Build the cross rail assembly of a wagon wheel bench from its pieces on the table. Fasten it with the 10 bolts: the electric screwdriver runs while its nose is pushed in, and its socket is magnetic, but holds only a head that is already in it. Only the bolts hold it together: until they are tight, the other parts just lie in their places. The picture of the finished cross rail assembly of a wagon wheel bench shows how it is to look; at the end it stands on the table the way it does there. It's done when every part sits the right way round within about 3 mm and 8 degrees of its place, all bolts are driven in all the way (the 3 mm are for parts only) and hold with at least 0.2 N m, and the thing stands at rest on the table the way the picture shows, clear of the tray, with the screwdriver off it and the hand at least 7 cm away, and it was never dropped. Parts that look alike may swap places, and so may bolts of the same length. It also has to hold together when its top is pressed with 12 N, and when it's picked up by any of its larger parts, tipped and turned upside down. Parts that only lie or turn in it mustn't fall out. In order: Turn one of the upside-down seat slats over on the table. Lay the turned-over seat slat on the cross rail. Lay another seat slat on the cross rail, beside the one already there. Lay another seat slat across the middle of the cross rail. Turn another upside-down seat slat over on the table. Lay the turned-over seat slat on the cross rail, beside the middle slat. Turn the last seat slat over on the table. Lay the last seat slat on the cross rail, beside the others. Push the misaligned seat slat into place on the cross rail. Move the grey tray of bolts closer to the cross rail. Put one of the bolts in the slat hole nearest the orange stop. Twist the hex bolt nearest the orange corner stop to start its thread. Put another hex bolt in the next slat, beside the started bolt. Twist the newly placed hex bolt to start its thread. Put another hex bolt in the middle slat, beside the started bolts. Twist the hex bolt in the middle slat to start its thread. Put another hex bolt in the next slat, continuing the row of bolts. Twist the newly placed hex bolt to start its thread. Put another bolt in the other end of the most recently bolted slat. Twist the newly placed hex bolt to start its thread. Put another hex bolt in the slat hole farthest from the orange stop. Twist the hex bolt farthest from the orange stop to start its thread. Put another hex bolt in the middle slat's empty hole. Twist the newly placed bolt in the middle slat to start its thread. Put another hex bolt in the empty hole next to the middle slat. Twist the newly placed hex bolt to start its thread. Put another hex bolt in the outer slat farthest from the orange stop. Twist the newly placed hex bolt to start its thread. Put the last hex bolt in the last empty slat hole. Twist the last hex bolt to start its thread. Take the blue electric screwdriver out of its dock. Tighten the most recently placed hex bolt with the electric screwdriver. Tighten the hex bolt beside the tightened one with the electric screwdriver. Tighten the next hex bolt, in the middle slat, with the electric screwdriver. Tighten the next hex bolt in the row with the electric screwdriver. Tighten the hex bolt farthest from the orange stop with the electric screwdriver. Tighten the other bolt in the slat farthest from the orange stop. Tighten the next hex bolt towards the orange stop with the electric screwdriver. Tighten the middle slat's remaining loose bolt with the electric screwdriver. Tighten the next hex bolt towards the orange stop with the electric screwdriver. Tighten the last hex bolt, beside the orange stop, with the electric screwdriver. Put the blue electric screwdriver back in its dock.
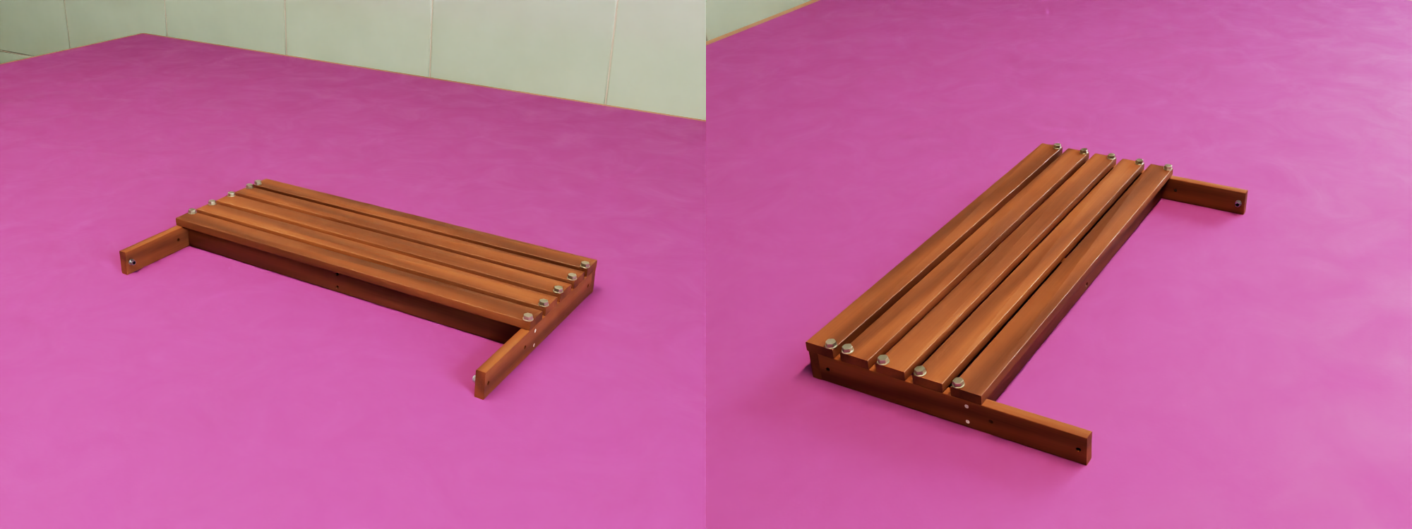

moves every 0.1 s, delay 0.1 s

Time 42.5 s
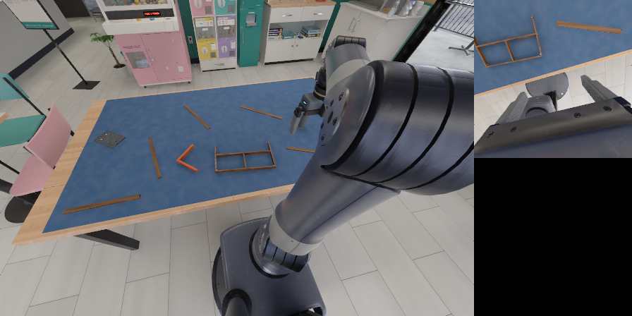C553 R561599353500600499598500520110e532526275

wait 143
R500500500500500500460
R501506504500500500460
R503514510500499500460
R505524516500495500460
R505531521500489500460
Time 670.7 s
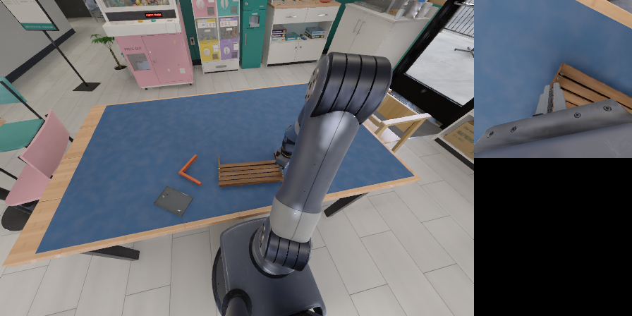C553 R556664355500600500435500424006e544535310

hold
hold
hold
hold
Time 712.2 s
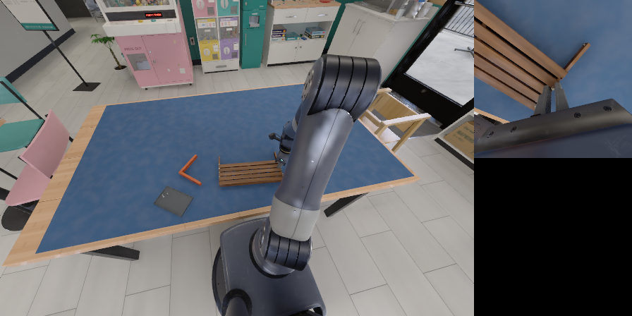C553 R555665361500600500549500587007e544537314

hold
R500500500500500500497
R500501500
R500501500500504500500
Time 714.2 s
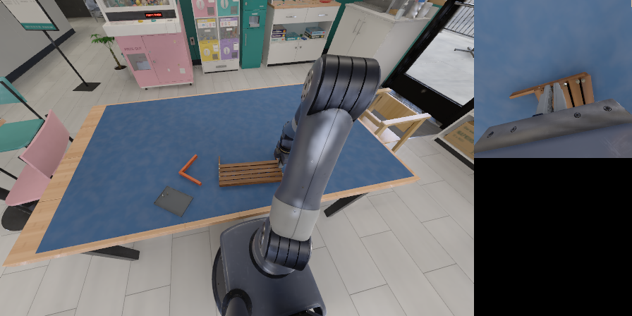C553 R555665362500600500490500401006e544537314

R500501499500544500500
R500501499499532500500
R500501499500517500500
R500501499500505500500
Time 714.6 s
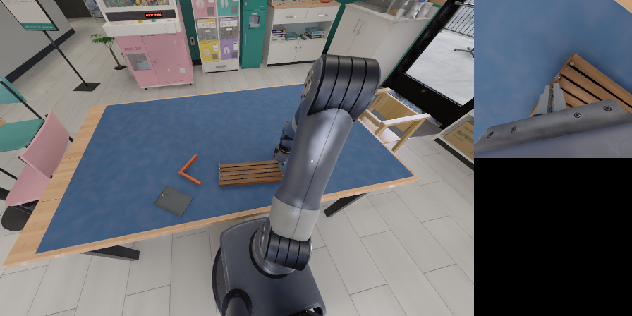C553 R555665362500600499437500422006e544537314

hold
hold
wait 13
R500500499
R500498499
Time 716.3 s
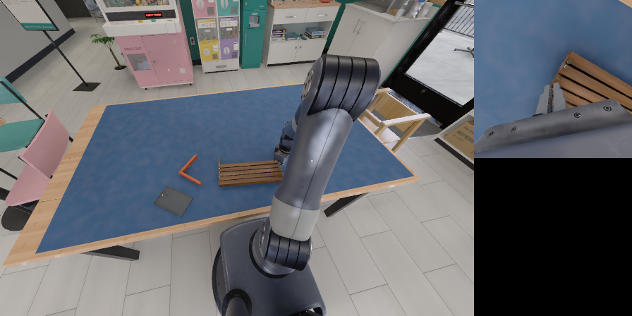C553 R555665362500600500436500423006e544537314

R500497499
hold
hold
hold
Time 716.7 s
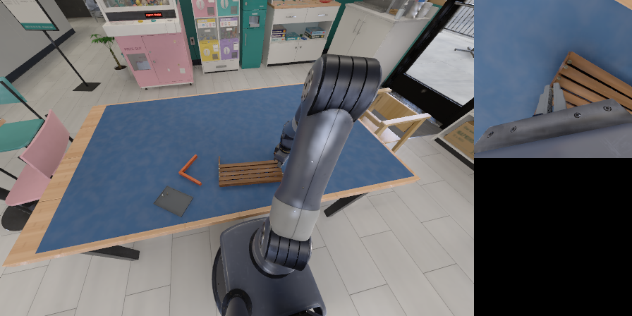C553 R555664361500600499436500423006e544537314

hold
hold
hold
hold
hold
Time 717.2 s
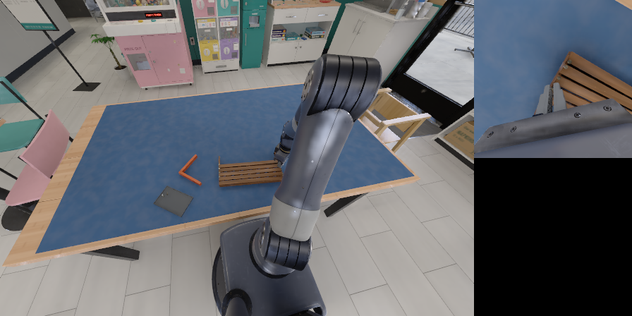C553 R555664361500600499436500423006e544537314

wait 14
R500499499500501500500
R500500499500510500500
R500502500500522500500
R500502500500535501500
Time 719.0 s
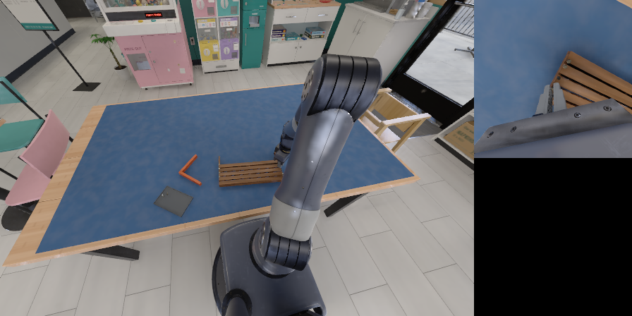C553 R555665361500600500428500431006e544537314

R500500500500546501500
R500500500500545500500
R500500500500537500505
R500500500500522500500
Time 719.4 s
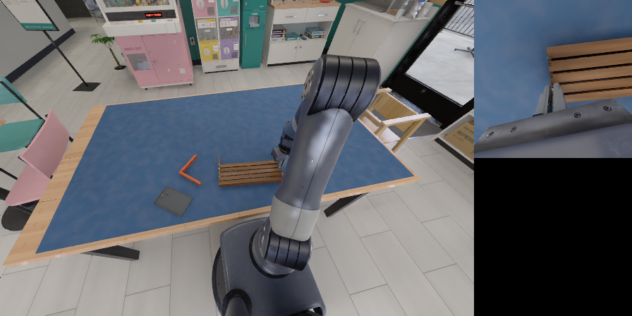C553 R555665361500600499401500486006e544537314

R500500499500508500500
hold
hold
R500496500
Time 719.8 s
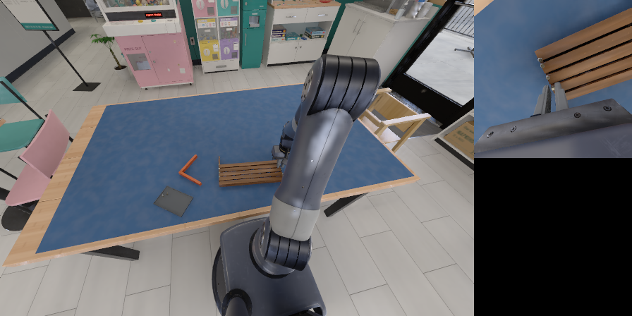C553 R555665361500600499400500500011e544537314

R500493500
R500494499
hold
hold
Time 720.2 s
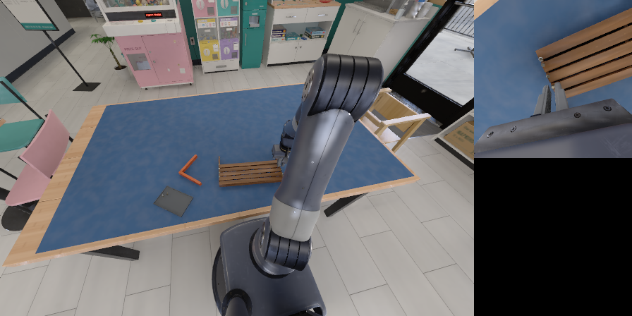C553 R555663361500600499400500499011e543536313

hold
hold
hold
hold
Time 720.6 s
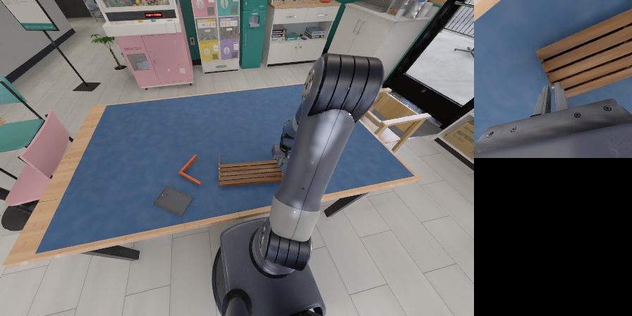C553 R555663361500600499400500499011e543536313

hold
hold
hold
hold
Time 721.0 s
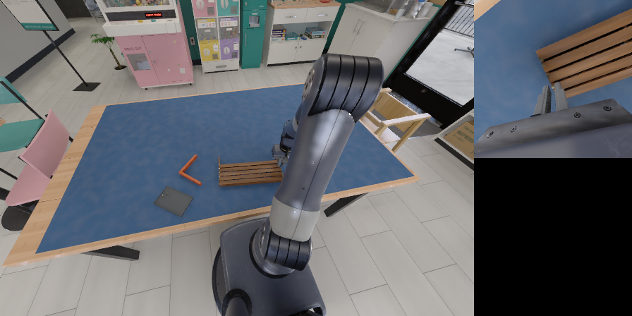C553 R555663361500600499400500499011e543536313

hold
hold
hold
hold
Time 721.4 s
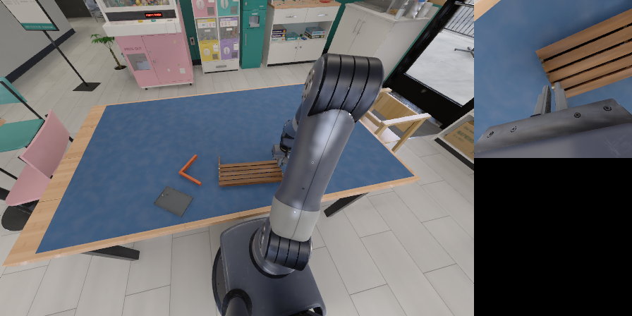C553 R555663361500600499400500499011e543536313

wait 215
R500498500500500500496
R497491499
R491483497500498500497
R478482492500493500500
R465485488500486500500
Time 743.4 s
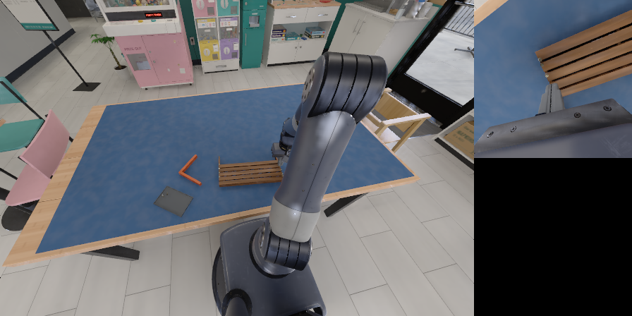C553 R552658360500600499400500497000e540533307

R457491487500475500500
R453498486500466500500
R452501485500461501500
R452502485500459501500
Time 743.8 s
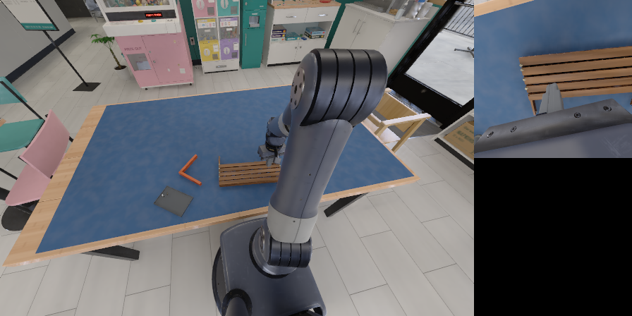C553 R533655355501600500410501457000e532530301

R452503486500459501500
R452503485500458500500
R452503485500458500500
R452503485500458501500
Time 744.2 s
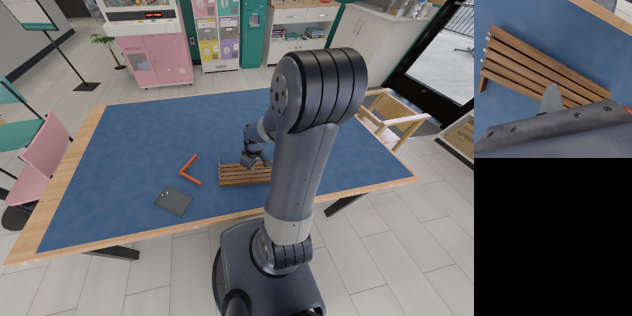C553 R512656348501600500452501412000e524530299

R453503486499459501500
R453502486499459501500
R453502486500459501500
R455502487500460501500
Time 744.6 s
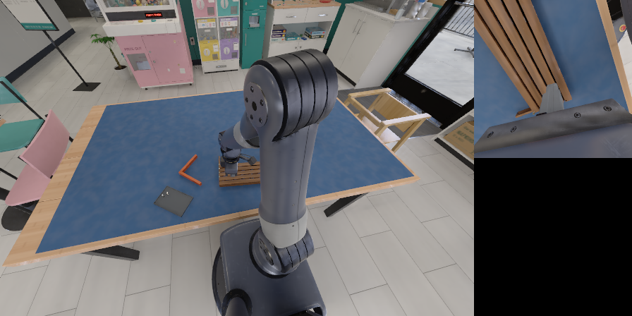C553 R491658342501600500513500401000e515531298

R454502486500459501500
R453502486500459501500
R454502486499460500500
R453502487499459500500
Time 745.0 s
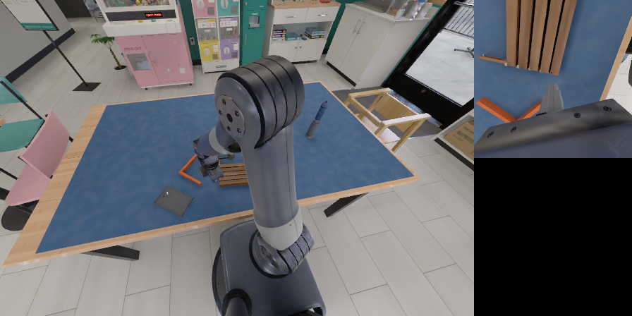C553 R471658335501600500568500427000e505534297

R452502486500458501500
R454502486500460501500
R453502486500459501500
R453503487500460501500
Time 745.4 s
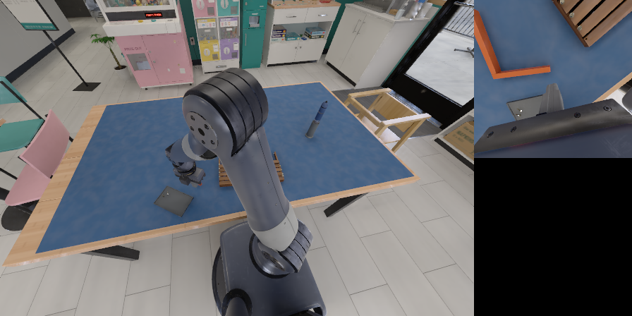C553 R450659329501600500598499482000e494538296

R454502486499464501500
R455503486499469501500
R461509488500479501500
R470515491500490500500
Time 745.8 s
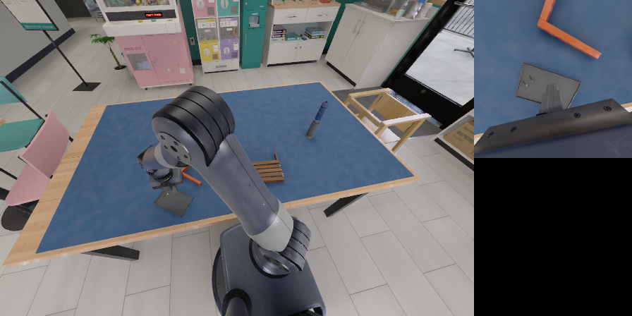C553 R430662326500600500595500532000e482546297

R483517495500496500500
R495515498500499501500
R500508499
hold
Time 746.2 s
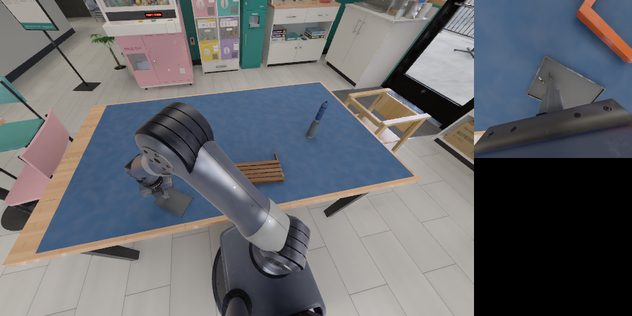C553 R424669324501600500593500538000e477550298

R501500500
hold
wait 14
R501501500
R501504500
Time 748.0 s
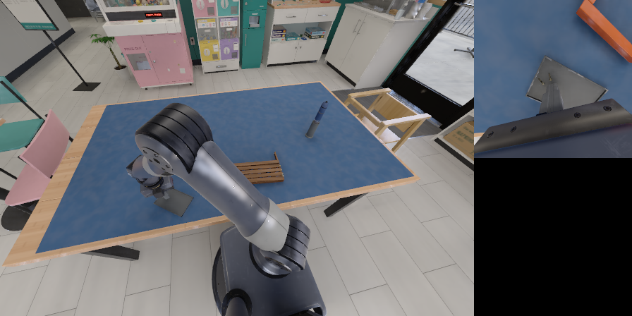C553 R424670324500600500593500538000e477550298

R501505500
R501503500
R500502502
R499501505
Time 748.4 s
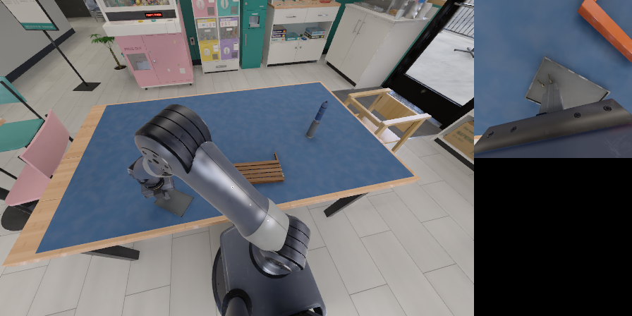C553 R424672324500600500593500538000e476551299

R498499506
R498499506
R498496506
R499492505
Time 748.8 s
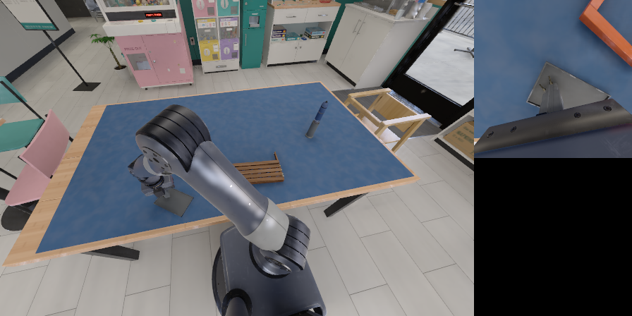C553 R422672326500600499593500538000e476552300

R498487506
R497486509
R498490508
hold
